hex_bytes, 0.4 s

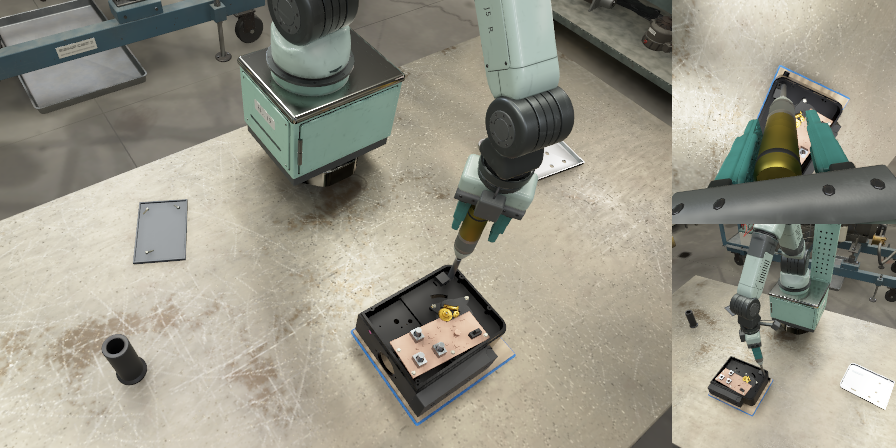R 261 595 461, 4 100 7, 93 -1 -37, 46. Camera 829, 6 80 60, 100 -8 0

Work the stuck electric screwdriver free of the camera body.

7FD86B8028867FC7F1821
